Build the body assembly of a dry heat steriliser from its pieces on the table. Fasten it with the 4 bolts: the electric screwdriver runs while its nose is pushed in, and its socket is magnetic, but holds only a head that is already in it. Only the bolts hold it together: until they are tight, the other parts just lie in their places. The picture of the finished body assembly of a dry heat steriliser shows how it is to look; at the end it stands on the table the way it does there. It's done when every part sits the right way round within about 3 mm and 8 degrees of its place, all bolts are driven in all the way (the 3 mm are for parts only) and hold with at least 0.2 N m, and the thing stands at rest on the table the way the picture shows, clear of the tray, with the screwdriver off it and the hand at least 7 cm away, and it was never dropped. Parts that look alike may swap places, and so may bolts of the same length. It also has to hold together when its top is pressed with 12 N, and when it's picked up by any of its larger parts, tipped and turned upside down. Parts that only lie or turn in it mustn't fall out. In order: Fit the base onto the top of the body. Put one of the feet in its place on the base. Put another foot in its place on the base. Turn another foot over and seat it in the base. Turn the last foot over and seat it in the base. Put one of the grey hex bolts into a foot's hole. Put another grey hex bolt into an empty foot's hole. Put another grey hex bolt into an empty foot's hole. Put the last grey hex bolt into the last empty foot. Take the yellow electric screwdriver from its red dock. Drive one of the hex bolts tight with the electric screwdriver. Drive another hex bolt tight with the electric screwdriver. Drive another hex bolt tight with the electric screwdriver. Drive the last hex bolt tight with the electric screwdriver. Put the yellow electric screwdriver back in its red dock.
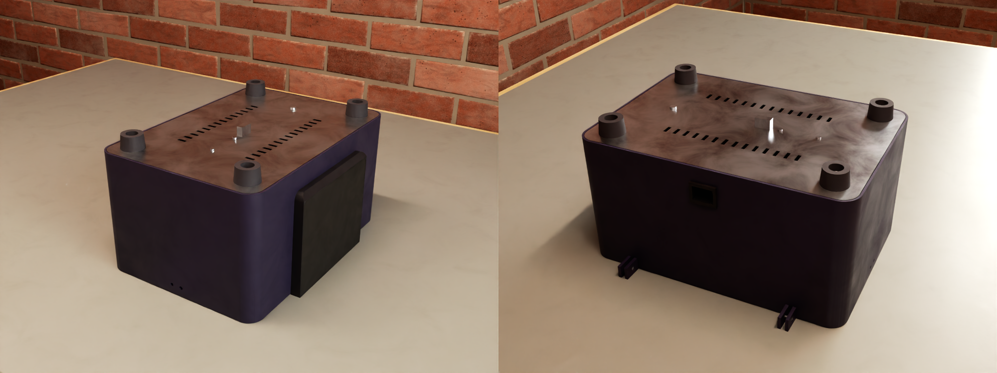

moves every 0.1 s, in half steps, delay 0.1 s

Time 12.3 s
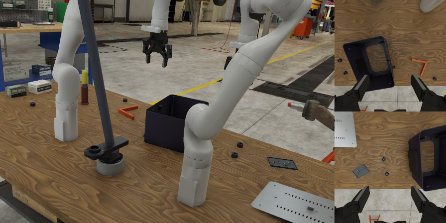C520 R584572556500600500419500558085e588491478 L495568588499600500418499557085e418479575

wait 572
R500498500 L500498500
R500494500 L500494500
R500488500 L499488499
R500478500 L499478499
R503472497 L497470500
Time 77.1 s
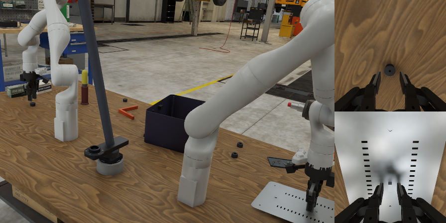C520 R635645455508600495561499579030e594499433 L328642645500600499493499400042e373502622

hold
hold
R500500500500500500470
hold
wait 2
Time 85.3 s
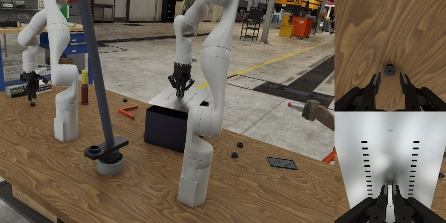C520 R526600584504600508592500460007e544487510 L328642645500600499493499400042e373502621

R501510499
R501502499
R501500499
hold
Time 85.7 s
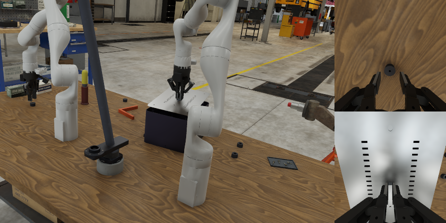C520 R526602584503600509592500460007e544487510 L328642645500600499493499400042e373502622

hold
hold
hold
hold
hold
R500496500500502500500
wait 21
R500500500500498500500
R499506499499498499500
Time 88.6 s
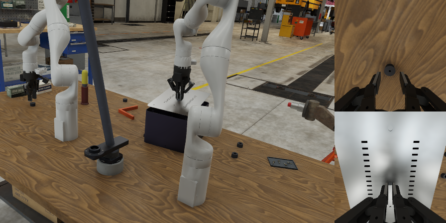C520 R526602584503600508591500459007e544487510 L328642645500600499493499400042e373502622

R499512499499498499500
R497514500
R500512500
R500512500
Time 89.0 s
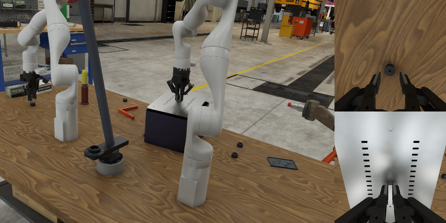C520 R526605584504600508592500460007e544488512 L328642645500600499493499400042e373502622

R501512501
R500510500
R499504499
R496500496
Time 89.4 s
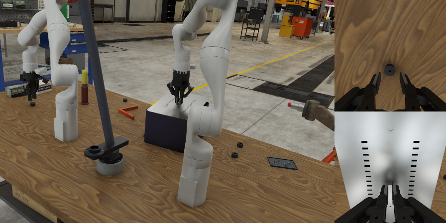C520 R526608584504600507592500460007e544489513 L328642645500600499493499400042e373502622

R495500493
R497500492499500501500
R498502496496500502500
R500506497492500503500
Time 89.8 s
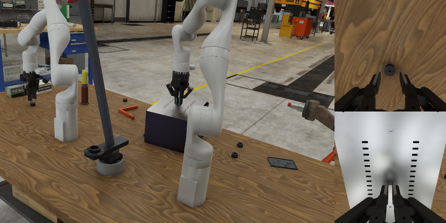C520 R526608583503600507592500460007e544489514 L328642645500600499493499400042e373502622

R501508499492500503500
R501506499493500502500
R501504499495500503500
R500506500496500502500
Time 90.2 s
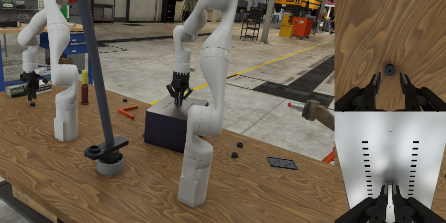C520 R526610584501600502592500461007e546491517 L328642645500600499493499400042e373502622

R500504500497500500500
hold
R500502500
hold
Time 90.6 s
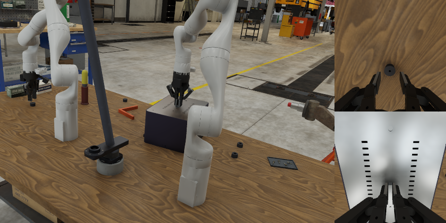C520 R526610584501600501592500461007e546491518 L328642645500600499493499400042e373502622

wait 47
R500504500499500501516
hold
hold
hold
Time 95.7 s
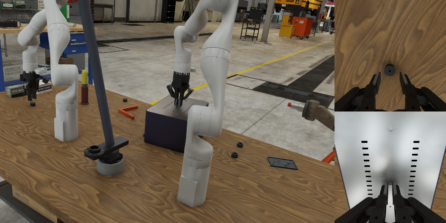C520 R526611584500600500592500461024e546492518 L328642645500600499493499400042e373502622

hold
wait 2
R501496501
R503488500
R501476499
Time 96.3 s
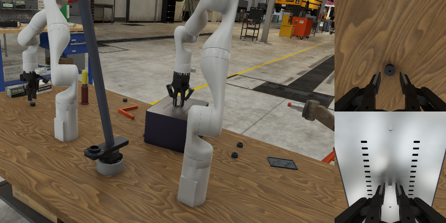C520 R526610584500600500592500461024e546491518 L328642645500600499493499400042e373502622

R501468499
R504464496
R515466489500500500519
R532474482
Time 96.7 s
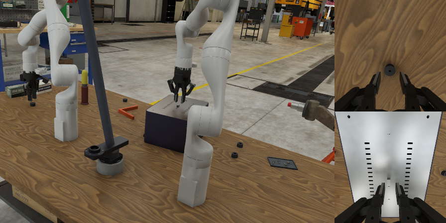C520 R527603582500600500592500461024e546489514 L328642645500600499493499400042e373502622

R551488473
R569504462
R578514451
R585518449
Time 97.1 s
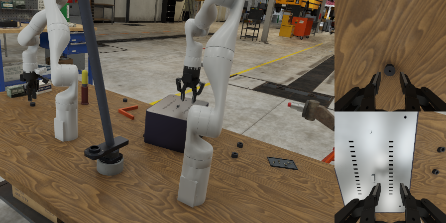C520 R540603575500600500592500461043e551486506 L328642645500600499493499400042e373502622

R586518451
R586522451
R582530452
R577540456
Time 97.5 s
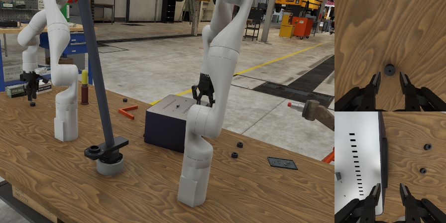C520 R558608564500600500592500461043e556484499 L328642645500600499493499400042e373502622

R575546460
R573554460
R571558462
R568560459
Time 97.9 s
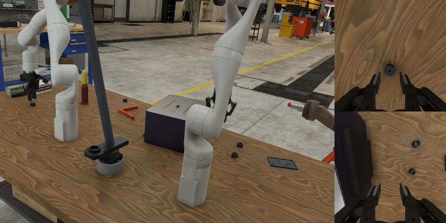C520 R573619556500600500592500461043e562485499 L328642645500600499493499400042e373502622

R568560459
R566562462
R559560469
R545558476
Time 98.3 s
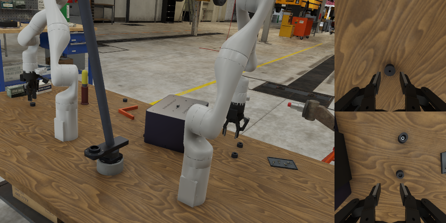C520 R587632548500600500592500461043e572490502 L328642645500600499493499400042e373502622

R534552482
R519544490
R510534495
R504520498
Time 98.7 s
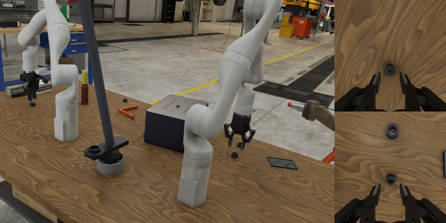C520 R592641545500600500592500461043e578494506 L328642645500600499493499400042e373502622

R503510500
hold
hold
hold
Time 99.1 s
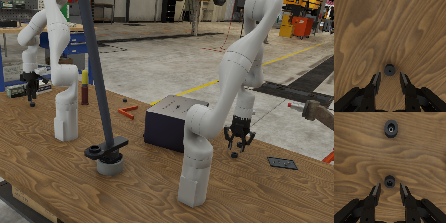C520 R592643545500600500592500461043e579495507 L328642645500600499493499400042e373502622

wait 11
R500502500
R499506501
R497512500
R499518499
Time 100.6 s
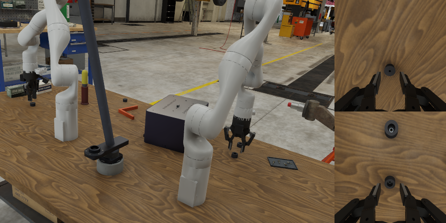C520 R592644546500600500592500461043e579495508 L328642645500600499493499400042e373502622

R499522499
R499522499
R500518500
R501514499
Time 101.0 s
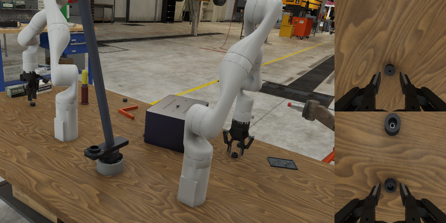C520 R592648545500600500592500461043e581498511 L328642645500600499493499400042e373502622

R500508500
hold
hold
R500500500500500500472
hold
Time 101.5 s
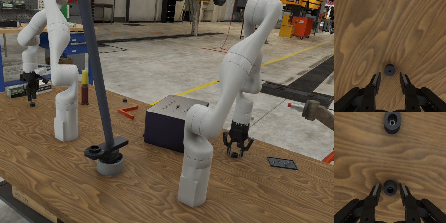C520 R592649545500600500592500461043e581498512 L328642645500600499493499400042e373502622

hold
hold
hold
hold
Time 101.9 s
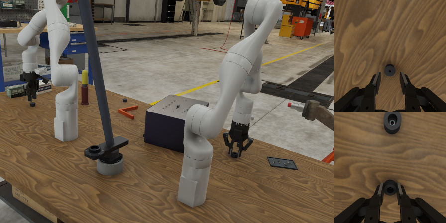C520 R592649545500600500592500461027e581498512 L328642645500600499493499400042e373502621

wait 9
R501496501
R501490501
R501478501
R499470499
R496458507
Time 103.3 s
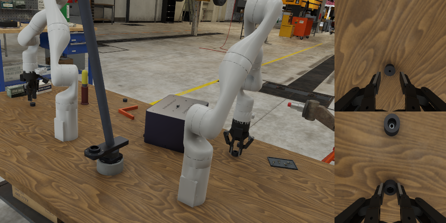C520 R592645545500600500592500461027e580496509 L328642645500600499493499400042e373502622

R491450516
R484446534
R472448547
R463446563
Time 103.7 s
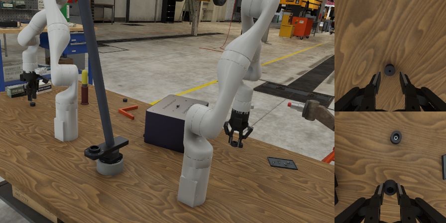C520 R588635552500600500592500461027e574492505 L328642645500600499493499400042e373502621

R459444573
R457442579
R459442579
R458442580
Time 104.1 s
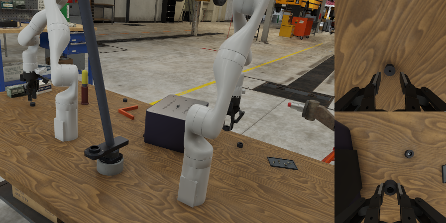C520 R580622568500600500592500461027e567491508 L328642645500600499493499400042e373502621

R457444582
R457446582
R458448580
R457452579
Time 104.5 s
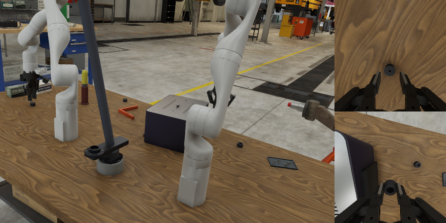C520 R571610584500600500592500461027e563493515 L328642645500600499493499400042e373502621

R455456581e489526546
R457466582
R458476580
R464492565
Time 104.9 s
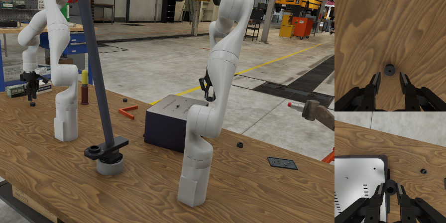C520 R562602601500600500592500461027e560499526 L328642645500600499493499400042e373502622

R475508550
R486522531
R494528516
R500522506
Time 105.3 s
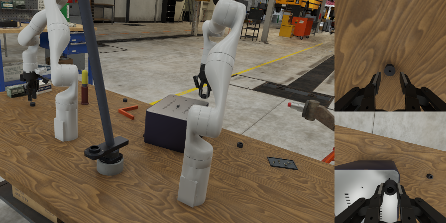C520 R558605609500600500592500461027e558504533 L328642645500600499493499400042e373502622

R500516500
hold
hold
R500500500
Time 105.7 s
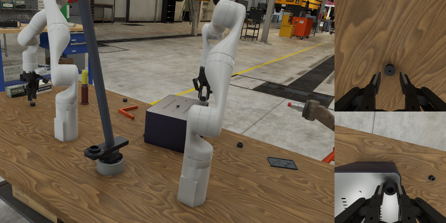C520 R558607609500600500592500461027e558504533 L328642645500600499493499400042e373502622

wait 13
R500502500
hold
R499508499
R499512499
R500512500
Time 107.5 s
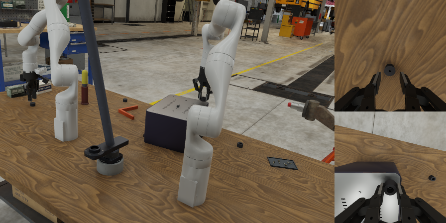C520 R558608608500600500592500461027e558504533 L328642645500600499493499400042e373502621

R500510500
R500508500
R499506499500500500515
hold
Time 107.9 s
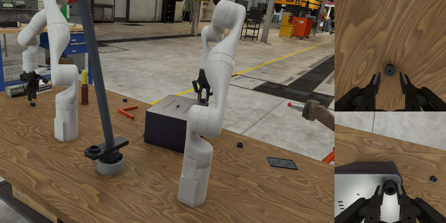C520 R558610608500600500592500461027e558505534 L328642645500600499493499400042e373502621

hold
hold
hold
hold
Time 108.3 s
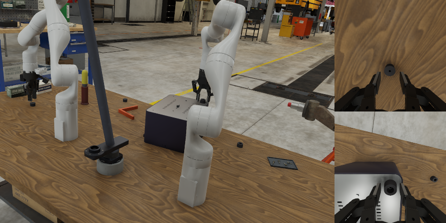C520 R558610608500600500592500461042e558505534 L328642645500600499493499400042e373502621

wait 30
R500498500
R501494501
R501484501
R500474500
R504466498
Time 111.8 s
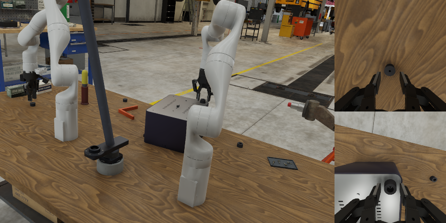C520 R558608608500600500592500461042e558504533 L328642645500600499493499400042e373502621

R510464495
R522470485
R537484474
R554500460
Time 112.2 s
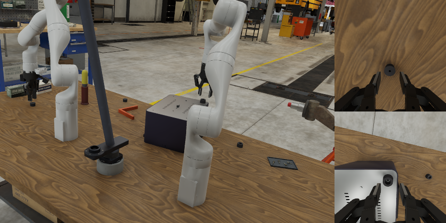C520 R561601606500600500592500461042e559501529 L328642645500600499493499400042e373502622

R565520451
R570538448
R569552446
R567560445
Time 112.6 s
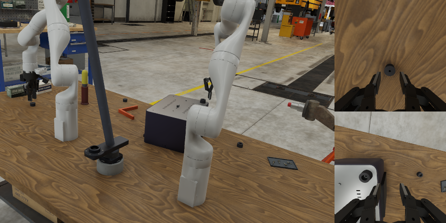C520 R574607596500600500592500461042e566498522 L328642645500600499493499400042e373502621

R567560445
R569562446
R568562448
R564562452
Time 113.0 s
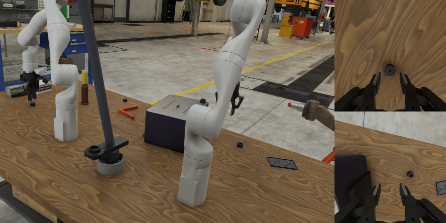C520 R588620585500600500592500461042e574499519 L328642645500600499493499400042e373502622

R562560454
R556560458
R546560466
R531556477
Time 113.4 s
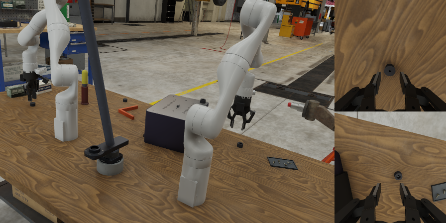C520 R601633575500600500592500461042e582503518 L328642645500600499493499400042e373502622

R518548486
R507532495
R503522497e513510503
R500512500
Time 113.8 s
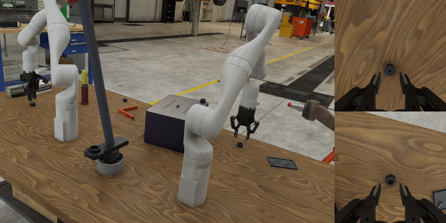C520 R604642573500600500592500461042e586506520 L328642645500600499493499400042e373502622

hold
hold
hold
hold
hold
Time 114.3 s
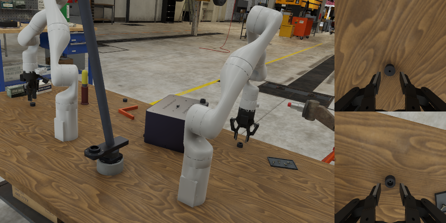C520 R604643573500600500592500461042e586507520 L328642645500600499493499400042e373502621

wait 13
R500502500
R501508499
R501516499
R501522499
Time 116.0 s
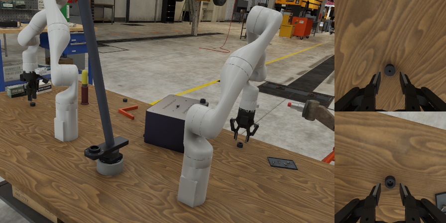C520 R604644573500600500592500461042e587507521 L328642645500600499493499400042e373502622

R499524501
R497524500
R499518501
R501510501
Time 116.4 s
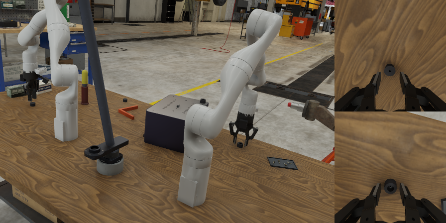C520 R604649573500600500592500461042e588510523 L328642645500600499493499400042e373502621

hold
hold
R500500500500500500473
hold
R500500500
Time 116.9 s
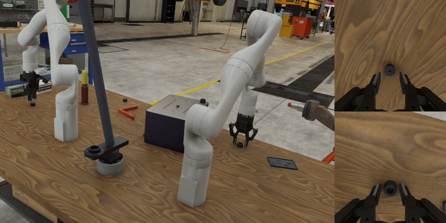C520 R604649573500600500592500461042e588510523 L328642645500600499493499400042e373502622

hold
hold
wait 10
R501496499
R501490499
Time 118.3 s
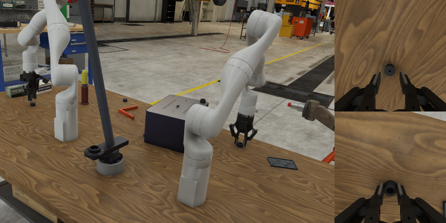C520 R604649573500600500592500461027e588510523 L328642645500600499493499400042e373502621

R500476500
R497466503
R496456504
R489450506
